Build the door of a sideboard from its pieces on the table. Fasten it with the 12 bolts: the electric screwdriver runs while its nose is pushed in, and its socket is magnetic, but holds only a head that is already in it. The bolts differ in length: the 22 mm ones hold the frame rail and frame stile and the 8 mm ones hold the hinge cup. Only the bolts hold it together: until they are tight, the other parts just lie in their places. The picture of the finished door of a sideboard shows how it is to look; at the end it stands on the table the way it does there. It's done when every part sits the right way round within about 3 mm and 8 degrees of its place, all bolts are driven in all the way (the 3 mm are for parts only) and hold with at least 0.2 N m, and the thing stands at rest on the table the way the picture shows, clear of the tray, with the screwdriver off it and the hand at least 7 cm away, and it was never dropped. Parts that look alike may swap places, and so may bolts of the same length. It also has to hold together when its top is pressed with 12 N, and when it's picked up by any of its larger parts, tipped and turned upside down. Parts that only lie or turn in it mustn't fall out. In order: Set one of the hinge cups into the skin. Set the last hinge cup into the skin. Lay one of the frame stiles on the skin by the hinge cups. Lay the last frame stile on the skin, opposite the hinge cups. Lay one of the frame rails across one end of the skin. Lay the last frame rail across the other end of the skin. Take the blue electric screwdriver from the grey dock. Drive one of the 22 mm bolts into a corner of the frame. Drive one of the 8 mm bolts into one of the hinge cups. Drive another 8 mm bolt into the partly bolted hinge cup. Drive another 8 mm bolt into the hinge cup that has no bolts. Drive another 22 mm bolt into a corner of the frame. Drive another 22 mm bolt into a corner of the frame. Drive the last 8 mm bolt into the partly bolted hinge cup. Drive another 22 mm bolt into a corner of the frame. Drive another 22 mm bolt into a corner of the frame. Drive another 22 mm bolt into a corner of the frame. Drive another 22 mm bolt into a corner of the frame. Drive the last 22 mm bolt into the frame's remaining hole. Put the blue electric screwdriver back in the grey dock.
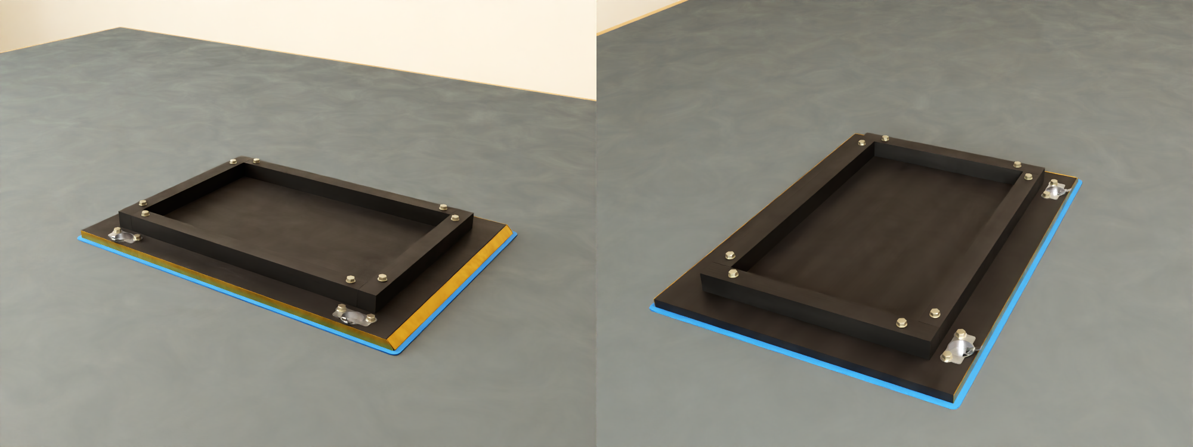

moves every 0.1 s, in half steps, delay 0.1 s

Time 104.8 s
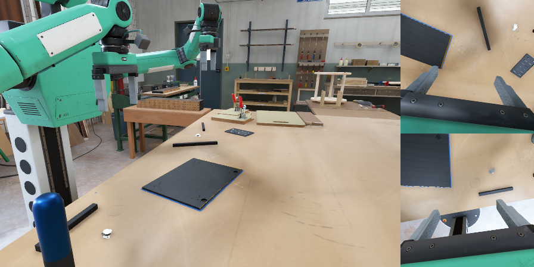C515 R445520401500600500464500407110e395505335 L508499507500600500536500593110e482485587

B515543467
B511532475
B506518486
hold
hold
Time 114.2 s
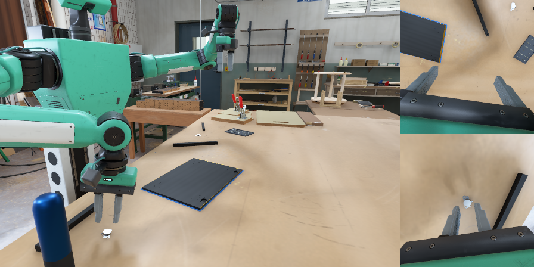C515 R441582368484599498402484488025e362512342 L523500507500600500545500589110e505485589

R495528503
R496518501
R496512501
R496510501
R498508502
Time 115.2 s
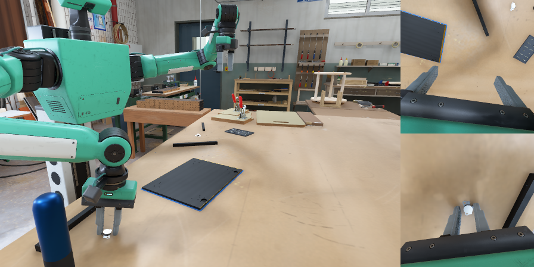C515 R440590369484599498402484488019e362515342 L523500507500600500545500589110e505485589

hold
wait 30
R498496500 L495502497498502500500e498494502
R498490500 L491506492496504497500
R498478502 L483514482491510494494e494492511
R500464502 L471526470483518493500e490492520
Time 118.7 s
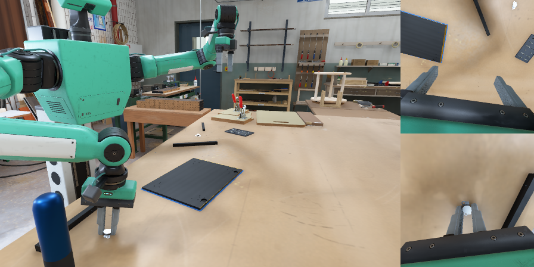C515 R440590369484599498402484488017e361516342 L523501506501600499547501588110e504485589

R501454506 L460538457478526487491
R504448511 L454546446473530482500
R511450527513508507500 L451552437469534480493
R520458553533520519500 L450552433470536478500e500534510
R528468573545526527500 L449552431471536474492
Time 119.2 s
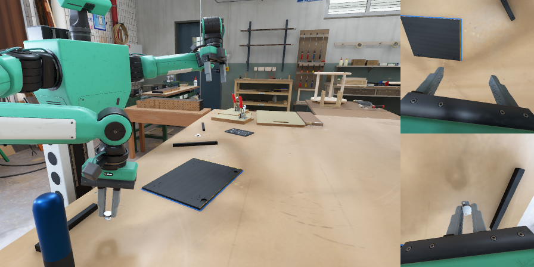C515 R441578372483599502402483490017e363512341 L512512493511596476568510573089e503489594

R533474582549526530500 L446554432471534472500
R534476586549526530500 L444554432471532470492
R536472585547526532500 L444550432474530468500
R536470585546526536500 L442550433475530464493e511544476
R534468584546524536500e560536526 L440552433475530462500
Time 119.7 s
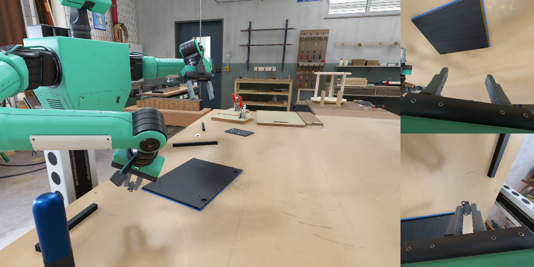C515 R451570393464579550409458501017e380518345 L498527474523582447589504545073e504499592

R534466582545520538500 L442550435475528460492
R537466581547520540500 L440550435476526458500
R537468581547518540500 L442552435478522459493
R535466578545516542500 L445548436478520459500
R536466576545514542500 L448542443480518459495
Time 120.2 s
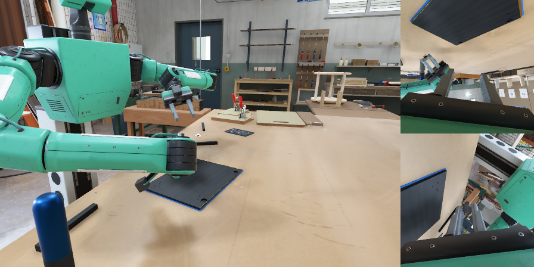C515 R462562416457533584430429491017e394529354 L482541456533557424594477523051e507517580

R540470577545512542500e542554547 L455534452483514464500e492572449
R537472571541508539500 L466524467487508475500
R531474559536506534500 L480516480491504484500
R522478543527506526500 L489508492496502491500
R513486527519504516500 L494504499
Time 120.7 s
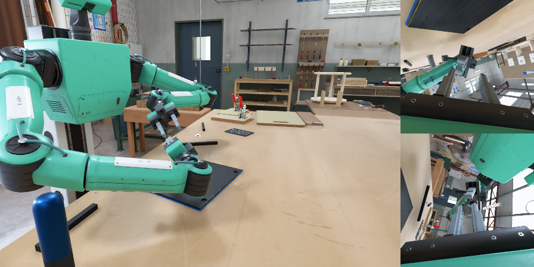C515 R473554435462482591457417465017e404543365 L471550445537535414587454518046e504535568

R505492515511502508500 L498500500500500498503
hold
R500498502 L498498500500500500497
hold
hold
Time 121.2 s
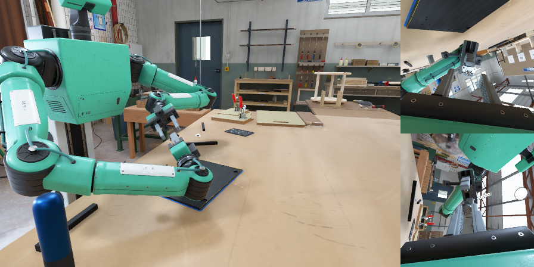C515 R475552438466470589463417458017e405547368 L471550445537534413586452518048e504536568

hold
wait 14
L502500498
L505502493500500500503
L511502488
L511504484500502500495
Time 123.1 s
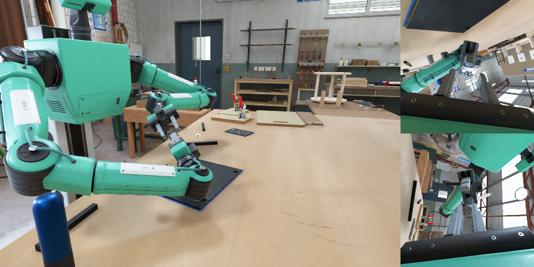C515 R475552438466470589463417458017e405547368 L472551444537534413586453518046e504536567

L510506482
L509506484
L507504487
L502502492
L501502496
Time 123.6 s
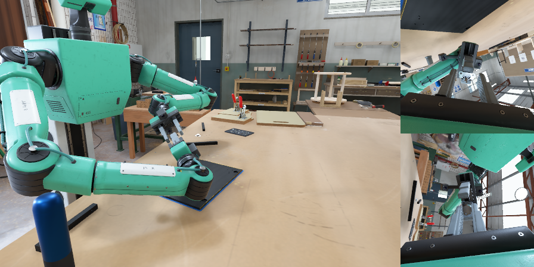C515 R475552438466470589463417458017e405547368 L475552439536534413586453517041e504536565

L500500498
hold
hold
L498498502500500500460
hold
hold
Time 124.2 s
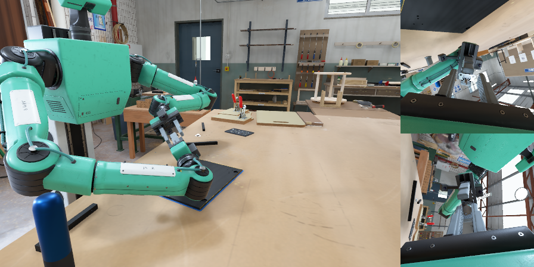C515 R475552438466470589463417458017e405547368 L475553438536534413586453517041e504536565

hold
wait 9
R498498502500498500515
hold
R498498502500500500500
R498498500
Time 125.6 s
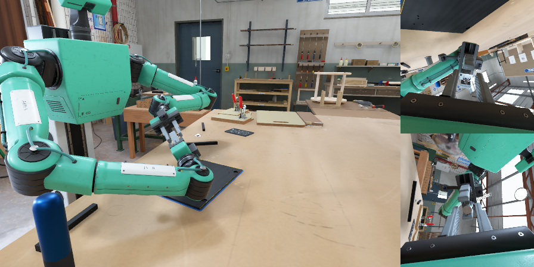C515 R475552438465470589464417458032e406547369 L475553438536534413586453517032e504536565

hold
R501500496
R502502490
R506504481
R510508469
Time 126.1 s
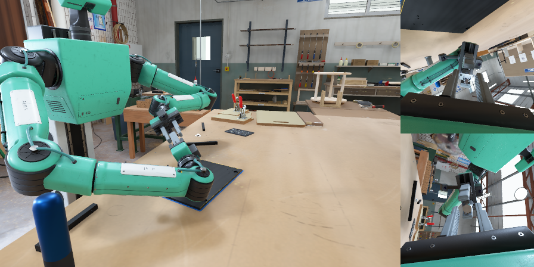C515 R475552437465470589464417458032e406547369 L475553438536534413586453517032e504536565

R508512461495500495500 L504500501501498504500
R501514455490502488500 L510504502504496509500
R492514460478504475500e498468477 L524512505509494518500e509474508
R484514468467504461500 L537518507513492527500
R479512471462500454500 L549522510519486536500
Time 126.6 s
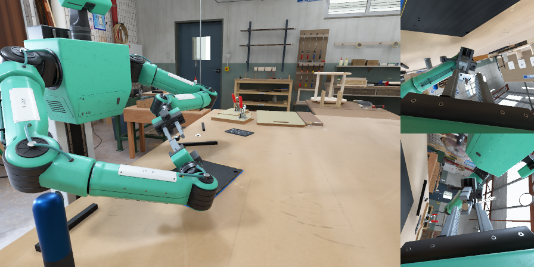C515 R476556427464482592455418466032e406543366 L478554439535540415589459518032e505534565

R476514469460498453500 L558526514524482544500
R476512467460496453500 L562528515526478544500
R476510467460494453500 L564530517528474544500e514458493
R476510467460490455500 L564530517528472542500
R476510465460488457500e469452469 L564528519529470540500
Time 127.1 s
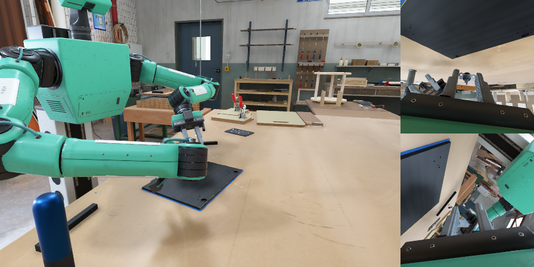C515 R470560418465532588422437492032e397530356 L495562442528570434595490530032e509523566

R477510463460486457500 L562528518531468539500
R478508459460482457500 L562528518531466537500
R478508457459480461500 L564528519534464533500
R478506457456478463500 L565528521535462529500
R478504457456476465500 L565526521536462526500
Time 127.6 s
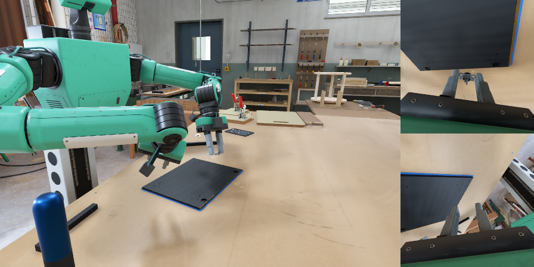C515 R464563407476575562404471497032e387519348 L513571446514593466580509559032e511517558

R478502457456476467500 L565524523534462523500
R478502457455474471500 L553524521529468518500
R480500459456474473500 L538528516524476511500e500498451
R482500466462478478500e481476492 L518528510515486505500
R484500470466480485500 L505526505
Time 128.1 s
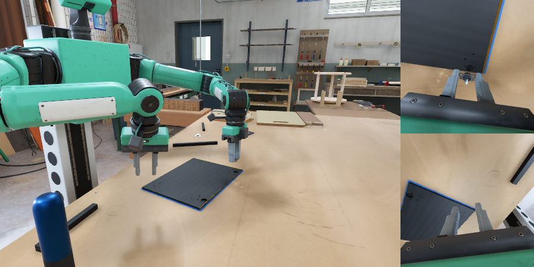C515 R459564395492598520402496480032e378511344 L529579451501600497556502583032e511516544

R490498480476486489500 L501518504
R494500491485492493500 L500512502
hold
hold
hold
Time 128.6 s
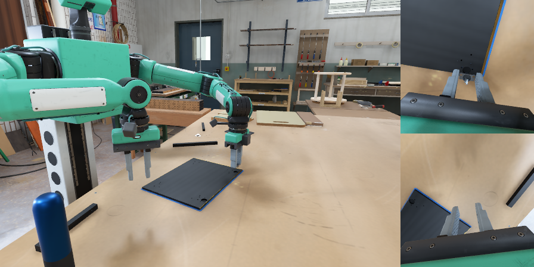C515 R456565389500600500405500469032e375508343 L530583451500600500554500584032e510517542

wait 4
L500500502
L499502504
L497508504
L497512504
L500516502
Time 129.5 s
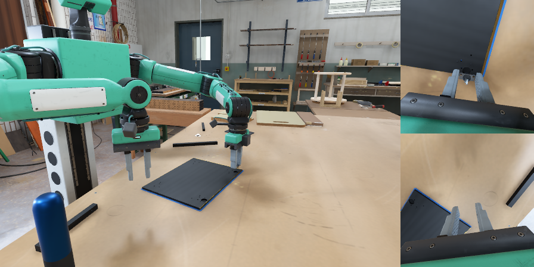C515 R456565389500600500405500470032e375508343 L529584451500600500554500584032e510518542

R498498502498500500500 L500518502
L498516502
R500498502 L500512502
L500506500
L500504500
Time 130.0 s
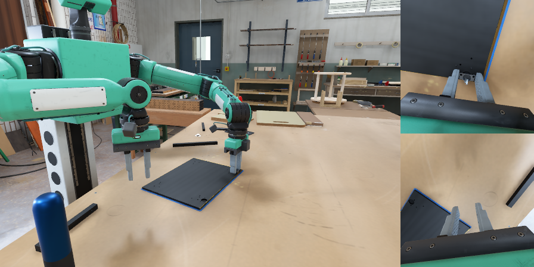C515 R456565389500600500405500470032e375508343 L529589451500600500554500584032e510520542

hold
L500506502
hold
L500508502
hold
hold
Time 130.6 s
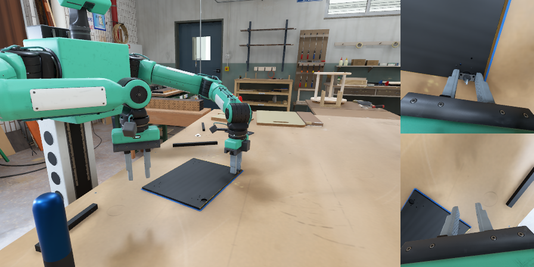C515 R456565389500600500405500470032e375508343 L529589451500600500554500584032e510520541

hold
L500506502500502500514
L500506502500502500509
hold
hold
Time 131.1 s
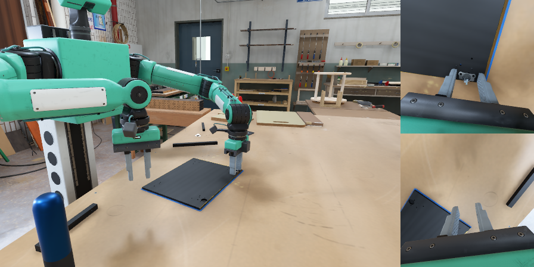C515 R456565389500600500405500470032e375508343 L529590451500600500555500583041e510521541

L500500502
L500492502
L499480504
L498464502
L498458502
L498466502
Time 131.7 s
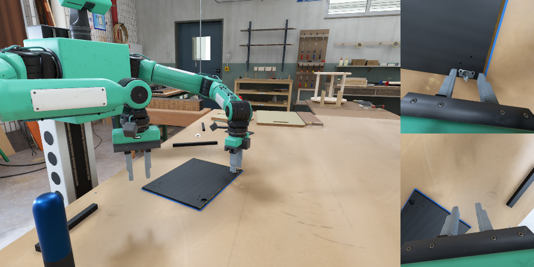C515 R456565389500600500405500470032e375508343 L530586451500600500555500583041e510519542

L500476502
hold
L500496502
hold
hold
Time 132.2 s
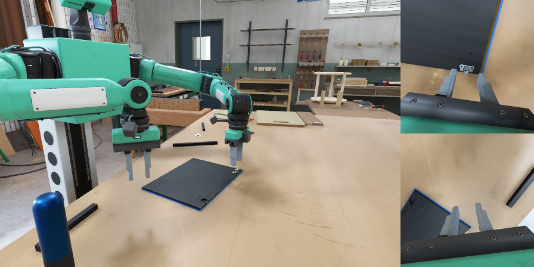C515 R456565389500600500405500470032e375508343 L530581451500600500555500583041e511517542

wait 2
L498500502500500500496
L500502502
L500506502498500500484
L500512500
L502518500500500500472
L502522500
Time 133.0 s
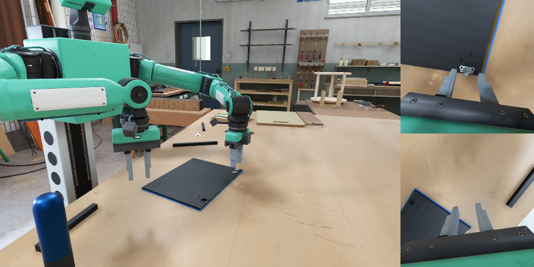C515 R456565389500600500405500470032e375508343 L530583451500600500555500583035e510518542

L500522500
L500518502
L500512502e499502494
L500510502
L498508502
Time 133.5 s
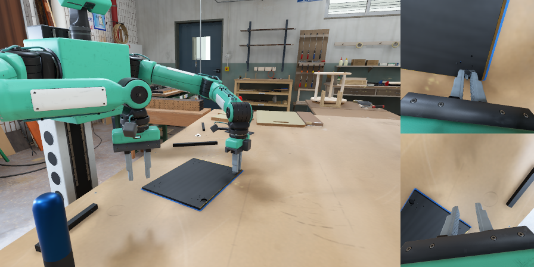C515 R456565389500600500405500470032e375508343 L530588451500600500555500583013e510520541

L498506502
L500502502
L500502502
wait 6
L500498502
L498494502500500500505
L497484504
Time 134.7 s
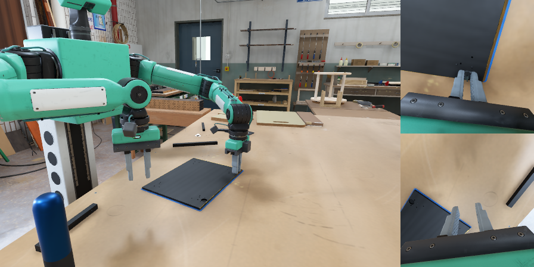C515 R456565389500600500405500470032e375508343 L530589451500600500555500583013e510521541

L497474504500500500517
L497468504
L497466504500500500506
L497472504
L497480504
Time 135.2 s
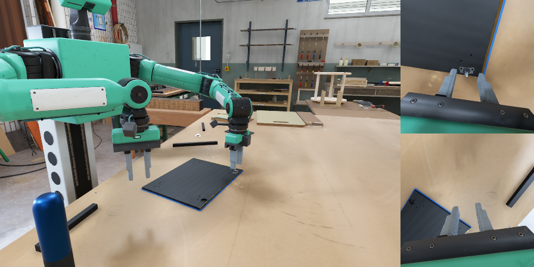C515 R456565389500600500405500470032e375508343 L530583451500600500555500583041e510518542

hold
L498496502
hold
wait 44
L499498506500498500500
L495496513500496500500
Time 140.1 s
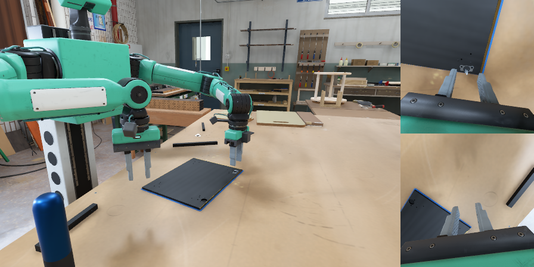C515 R456565389500600500405500470032e375508343 L529581451500600500555500583041e511517542

L490496529498494500500
L484496548498492500500
L479496565500488500500e502494562
L475494583500482500500
L474492591500480500500
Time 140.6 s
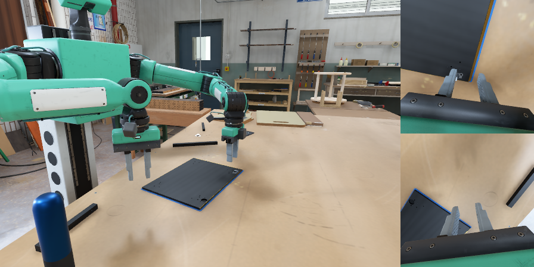C515 R456565389500600500405500470032e375508343 L526580461500600500549500587041e511516553

L471492596500480500500
L471492596502480500500
L471492596502480500500
L471494594500480502500e474488589
L468494598500478502500
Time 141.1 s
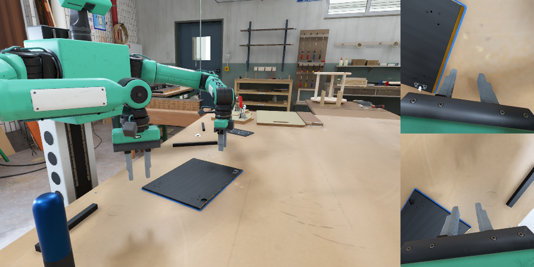C515 R456565390500600500405500470032e375508343 L519578487501600500531500595041e508515579

L468492598500480500500
L469490594500480500500
L471490594502480500500
L471492594502480500500
L469492594500480502500
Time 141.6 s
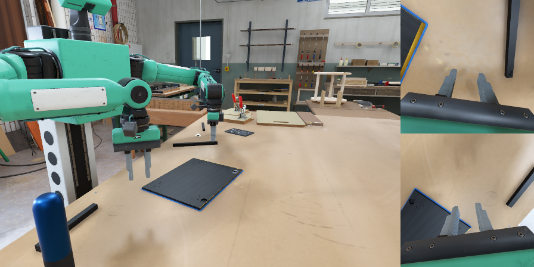C515 R456565390500600500405500470032e375508343 L512576513501600500512500599041e496511605

L469492594500480502500
L471492594502478500500
L469492592502480500500
L469490594500480500500
L469490596500480500500
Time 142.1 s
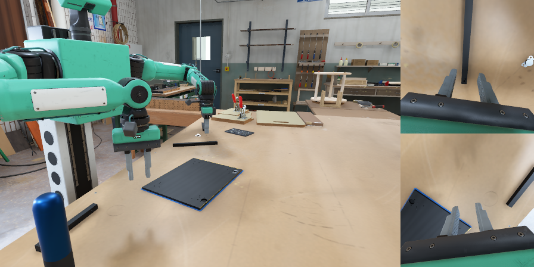C515 R456565390500600500405500470032e375508343 L504575539501600500492500600041e478505628

L469492596500480500500
L467496591500480500500
L471496586502480500500
L477496573502484500500
L483496554500490500500
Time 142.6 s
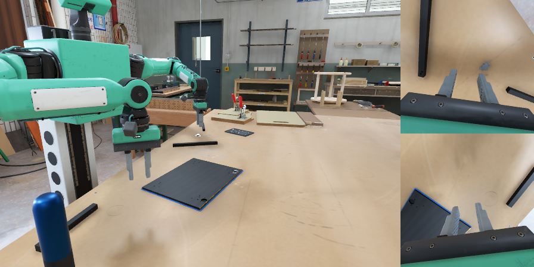C515 R456565390500600499405500470032e375508343 L497573565501600500473500596041e452495644

L489496535500492500500e463492511
Re502498500 L492496519
Le496502501
hold
hold
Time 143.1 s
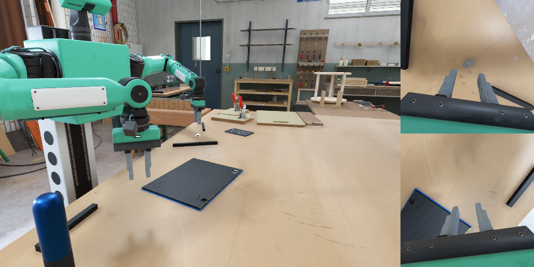C515 R456564390500600499405500470032e376508343 L494573574501600500467500595041e442491647

hold
hold
hold
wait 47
L498500500500502500500
L498504500502508500500
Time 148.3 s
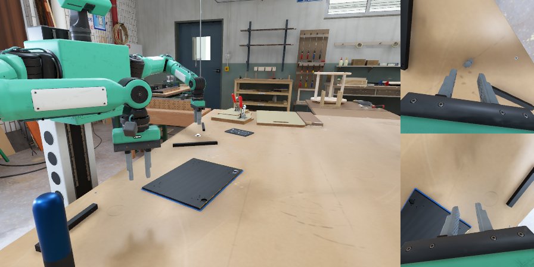C515 R456565390500600499405500470032e376508343 L494573574501600500468500595041e442492647

L498510500504516499497
L498516500506526499507
L500524500508538500490
L502530502511548498494
L499534504513552498490
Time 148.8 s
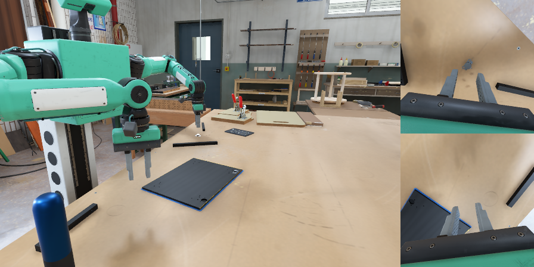C515 R456565390500600499405500470032e376508343 L495578574502600505492495600030e446492646

L498536502514556501500
L500534502514548503500
L500528502510532502500
L500520502504516501500
L497516504
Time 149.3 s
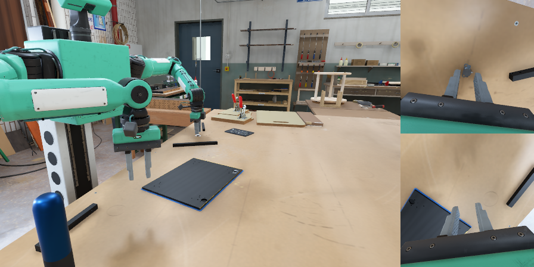C515 R456565390500600499405500470032e376508343 L495587575505599515533484593027e453495643

L500512502500502500503
L500510502
L498506502500500500495
L498504502
L498502500500500500470
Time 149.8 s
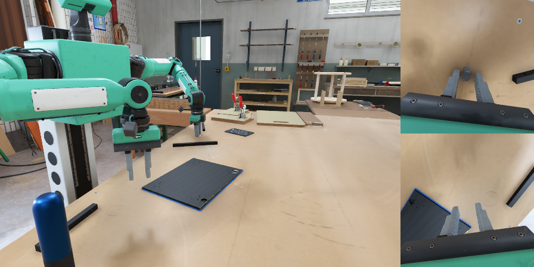C515 R456565390500600499405500470032e376508343 L495590576505599515534484593030e455496643

hold
hold
hold
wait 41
R499498504502500498500 L498496502
R502496513507498497500 L498490500
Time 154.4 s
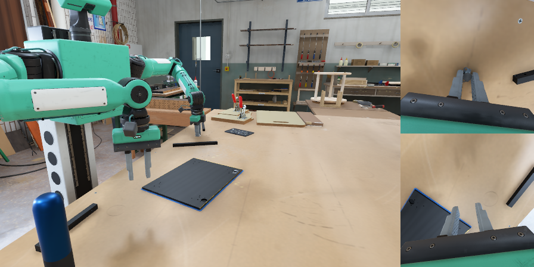C515 R456565390500600499405500470032e376508343 L495591576505599515534484593017e455496642

R507496526516496493505 L498480500
R514494544527496487500 L498466500
R519492559536494481500 L498456498
R524492572546492475500e478522500 L498450491
R527490579551490471500 L496452471493506505500e500504500
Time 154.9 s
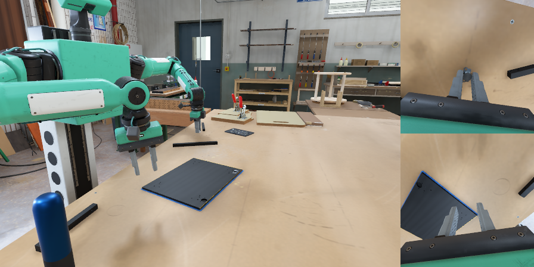C515 R460563399510598519407515468037e373511343 L495584575505599515534485593017e452495644

R530486584553490468500 L492460437477518514500
R532486586553492468500 L489468410464528519500
R532482586554494466505e489548512 L489474394459532520500
R532482586554494464504 L488480385455532520500
R529482581552494464500 L489482382454530517500
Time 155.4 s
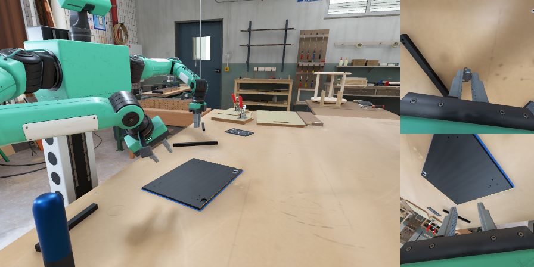C515 R469560422532571563420556478042e369523344 L493574557492599492552511585017e457497642

R527480581552494464500 L487482381452530515500
R527476579552496464500 L486482385451530511500
R524478572547498467503 L487482389449528508500e549518467
R520482563540500471500 L489478390448526506500
R515486548531500478500 L491474390448524504500
